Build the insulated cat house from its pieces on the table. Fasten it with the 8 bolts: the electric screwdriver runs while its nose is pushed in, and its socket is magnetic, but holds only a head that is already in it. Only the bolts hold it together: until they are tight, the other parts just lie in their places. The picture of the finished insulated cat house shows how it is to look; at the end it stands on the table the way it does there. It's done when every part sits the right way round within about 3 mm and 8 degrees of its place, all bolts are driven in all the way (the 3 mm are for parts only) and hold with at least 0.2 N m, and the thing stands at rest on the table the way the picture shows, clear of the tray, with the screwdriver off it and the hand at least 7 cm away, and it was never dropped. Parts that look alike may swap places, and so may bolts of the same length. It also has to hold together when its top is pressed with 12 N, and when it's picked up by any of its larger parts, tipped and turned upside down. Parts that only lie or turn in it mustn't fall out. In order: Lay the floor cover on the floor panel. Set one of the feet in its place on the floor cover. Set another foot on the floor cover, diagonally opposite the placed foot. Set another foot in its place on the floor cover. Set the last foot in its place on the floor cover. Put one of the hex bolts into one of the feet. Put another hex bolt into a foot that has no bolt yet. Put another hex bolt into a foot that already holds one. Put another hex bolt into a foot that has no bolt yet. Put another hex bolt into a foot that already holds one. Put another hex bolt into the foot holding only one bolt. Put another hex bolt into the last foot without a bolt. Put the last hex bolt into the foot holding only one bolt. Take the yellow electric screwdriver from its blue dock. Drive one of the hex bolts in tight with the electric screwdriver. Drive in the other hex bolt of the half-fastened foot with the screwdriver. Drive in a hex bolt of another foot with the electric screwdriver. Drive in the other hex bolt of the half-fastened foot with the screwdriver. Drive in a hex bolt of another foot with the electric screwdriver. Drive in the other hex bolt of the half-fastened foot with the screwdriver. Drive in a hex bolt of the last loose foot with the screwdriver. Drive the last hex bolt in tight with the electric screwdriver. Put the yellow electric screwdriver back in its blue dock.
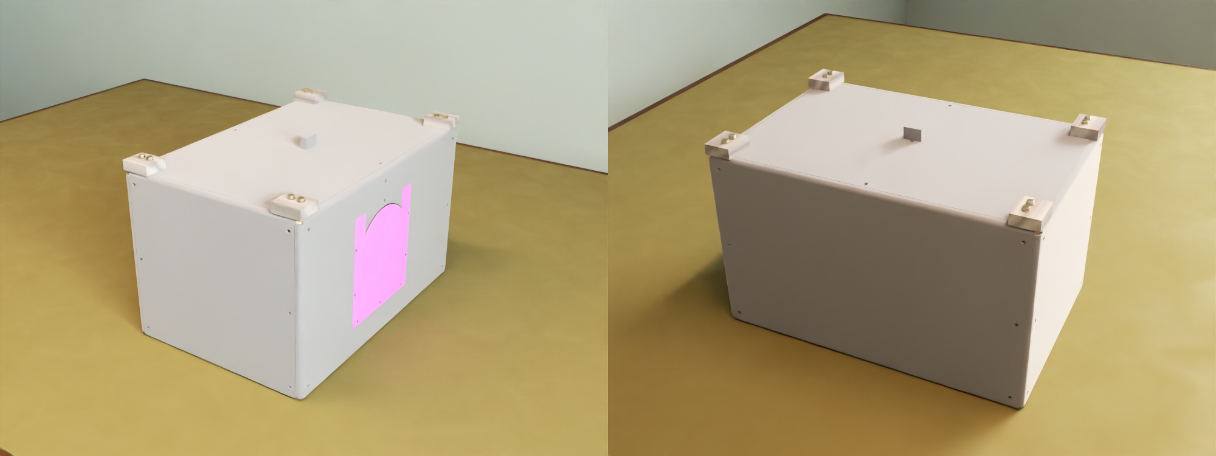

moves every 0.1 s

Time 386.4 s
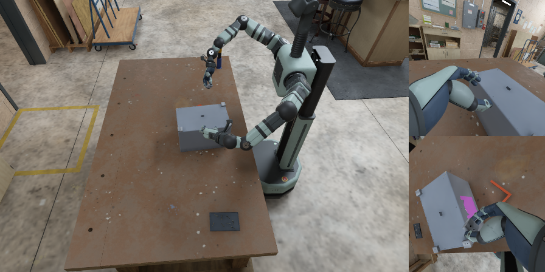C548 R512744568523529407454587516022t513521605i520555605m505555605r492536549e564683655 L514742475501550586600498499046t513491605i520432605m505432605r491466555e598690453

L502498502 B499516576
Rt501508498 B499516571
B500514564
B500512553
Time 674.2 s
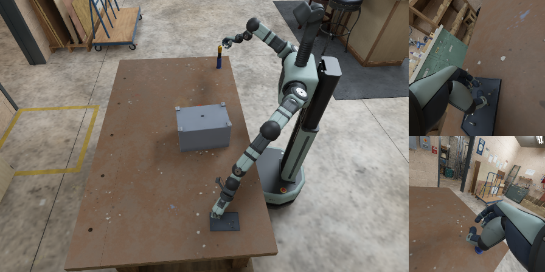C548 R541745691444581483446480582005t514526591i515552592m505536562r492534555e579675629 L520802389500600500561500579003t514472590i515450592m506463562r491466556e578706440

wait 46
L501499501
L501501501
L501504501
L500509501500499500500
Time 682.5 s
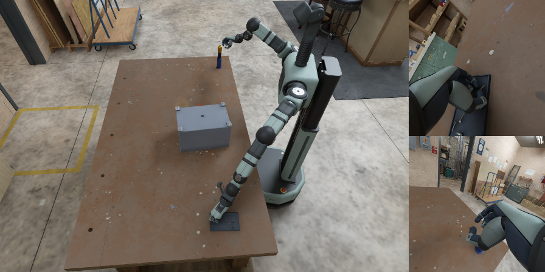C548 R541745691444581483446480582005t514526591i515552592m505536562r492534555e579675629 L519812388500600500570500571003t514472591i515450592m506463562r491466556e575716442

L501499501
hold
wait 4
L501500501
L501501501
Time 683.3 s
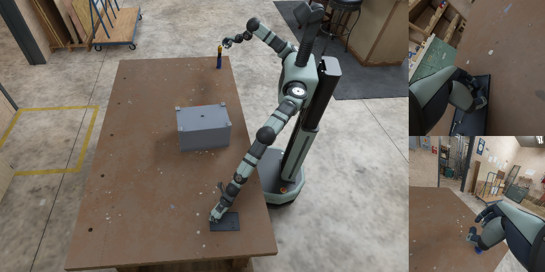C548 R541745691444581483446480582005t514526591i515552592m505536562r492534555e579675629 L519812388500600500571500570003t514472591i515450591m506463562r491466556e575717442

hold
Lt500496500i500503500
L501501501t500495500i500504500
Li500504501
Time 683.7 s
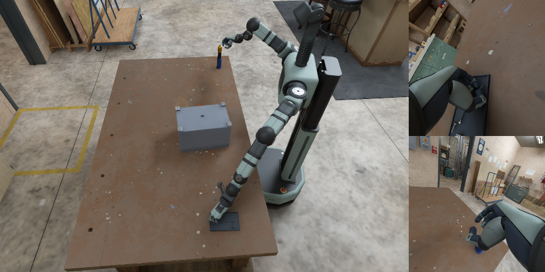C548 R541745691444581483446480582005t514526591i515552592m505536562r492534555e579675629 L519812388500600499572500570000t514468590i516453591m506463562r491466556e575717442

Lt500497500i500504501
L502502501t500497500i500504500
L502502501t500497500
Lt500500499i500501500r500500499
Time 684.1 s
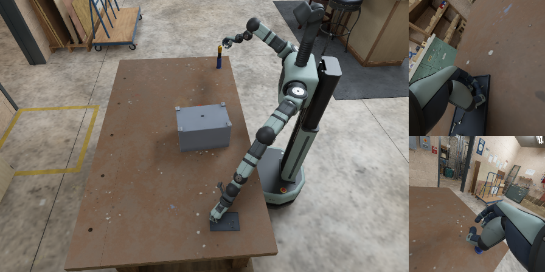C548 R541745691444581483446480582005t514526591i515552592m505536562r492534555e579675629 L519812388500600499571500570000t514467591i516455591m506463562r491466556e575717442

L502501501t501498498i501503499m500500498r500500498
Lm500500497
Lt501497499r500500498
L502501501m500500497r500500498
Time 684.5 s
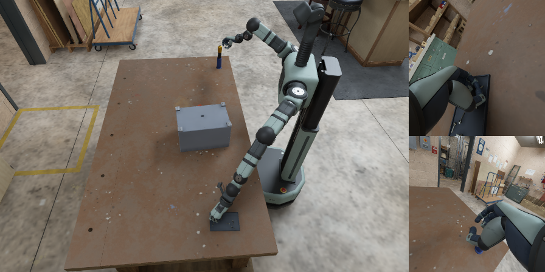C548 R541745691444581483446480582005t514526591i515552592m505536562r492534555e579675629 L519812388500600499571500570000t515467590i517456591m506463560r491466554e575717442

Lm500500497r500500498
Lr500500498
Lm500500497r500500498e495502504
Lr500500498
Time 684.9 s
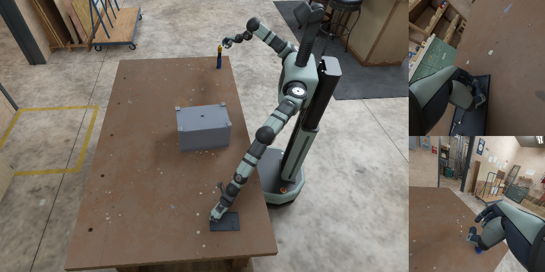C548 R541745691444581483446480582005t514526591i515552592m505536562r492534555e579675629 L519812388500600500572500570000t515467590i517456591m506463557r491466551e575717443

L502500501r500500498
L502497501t500498499r500499498
L502494501i499502499r500499499
L503490500t500499499m500500501
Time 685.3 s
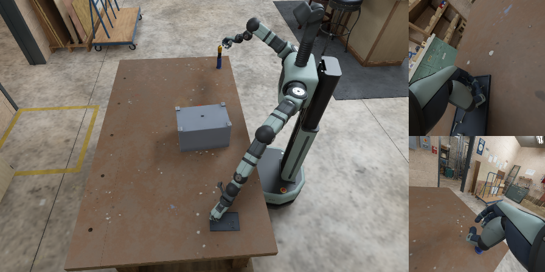C548 R541745691444581483446480582005t514526591i515552592m505536562r492534555e579675629 L519811388500600500572500570000t515467590i516456591m506463555r491465549e574716443

L503488501i500501499r500500501
L502487501t500499500m500500502
L501489501r500501502
hold
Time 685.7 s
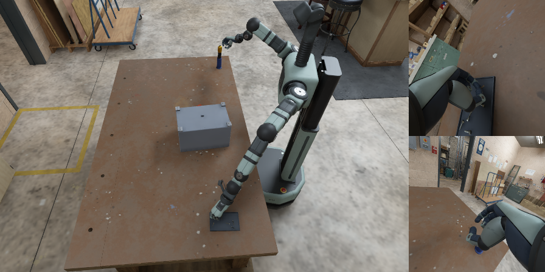C548 R541745691444581483446480582005t514526591i515552592m505536562r492534555e579675629 L519807388500600500572500570000t515467590i516456591m506463557r491465551e575711442

hold
Lm500500501
hold
hold
hold
Lr500500501
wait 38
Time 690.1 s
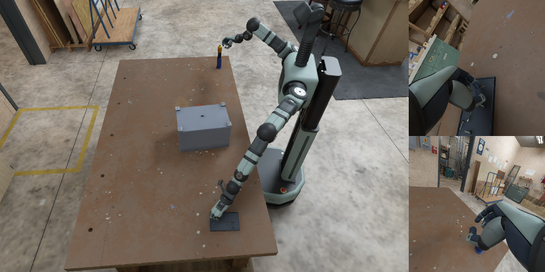C548 R541745691444581483446480582005t514526591i515552592m505536562r492534555e579675629 L519807388500600500572500570000t515467590i516456591m506463558r491466552e575711442

Lt501499500
hold
hold
hold
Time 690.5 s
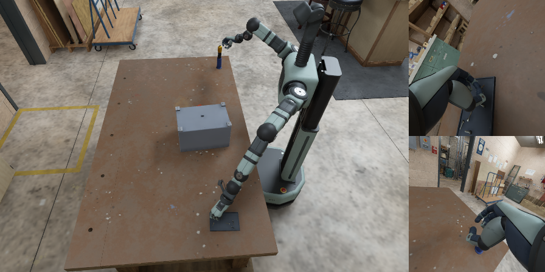C548 R541745691444581483446480582005t514526591i515552592m505536562r492534555e579675629 L519807388500600500572500570000t515467591i516456591m506463558r491466552e575711442

Lt500499499
hold
hold
hold
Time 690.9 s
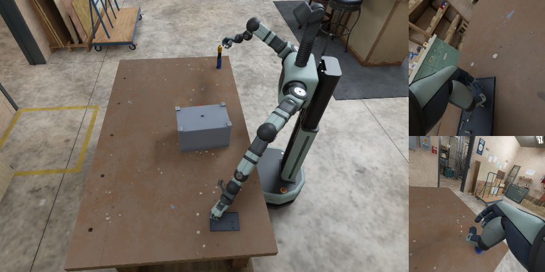C548 R541745691444581483446480582005t514526591i515552592m505536562r492534555e579675629 L519807388500600500572500570000t515467590i516456591m506463558r491466552e575711442

hold
hold
Li500501500
hold
hold
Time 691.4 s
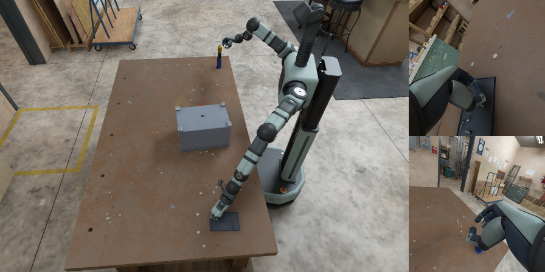C548 R541745691444581483446480582005t514526591i515552592m505536562r492534555e579675629 L519807388500600500572500570000t515467590i516456591m506463558r491466552e575711442

hold
hold
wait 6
Lt499499500
hold
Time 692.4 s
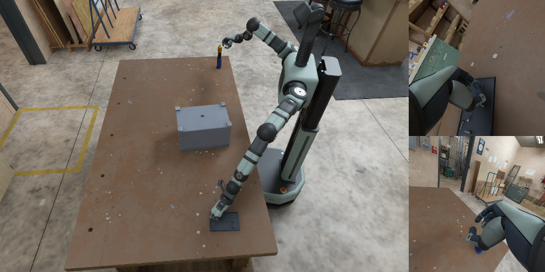C548 R541745691444581483446480582005t514526591i515552592m505536562r492534555e579675629 L519807388500600500572500570000t515467590i516456591m506463558r491466552e575711442

hold
Li500502499
hold
hold
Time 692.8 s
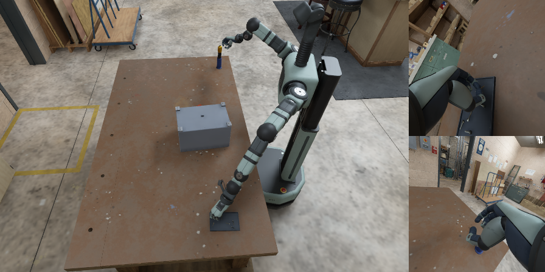C548 R541745691444581483446480582005t514526591i515552592m505536562r492534555e579675629 L519807388500600500572500570000t514467591i516456591m506463558r491466552e575711442

hold
hold
hold
hold
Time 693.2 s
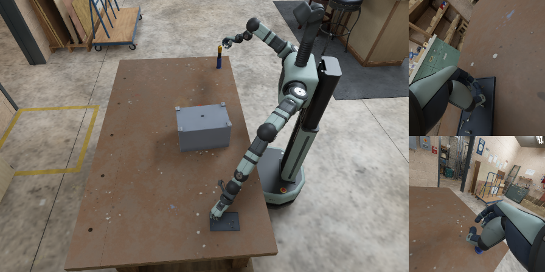C548 R541745691444581483446480582005t514526591i515552592m505536562r492534555e579675629 L519807388500600500572500570000t514467591i516456591m506463558r491466552e575711442

hold
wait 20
Lt501498499
hold
hold
